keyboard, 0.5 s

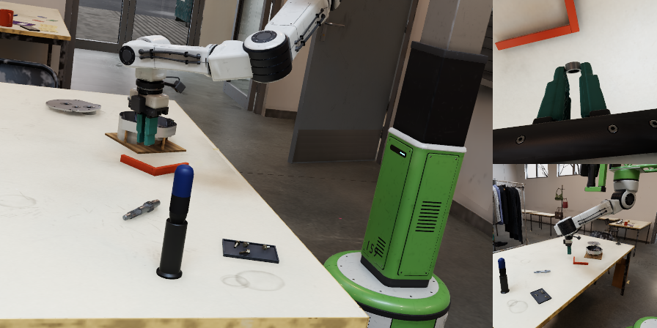R -182 450 1689, 5 100 6, 77 0 -64, 16. Base. Camera 553, 5 27 96, 99 -17 0

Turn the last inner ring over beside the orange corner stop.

> a24 f23 w34 i16 q1 l13 x3
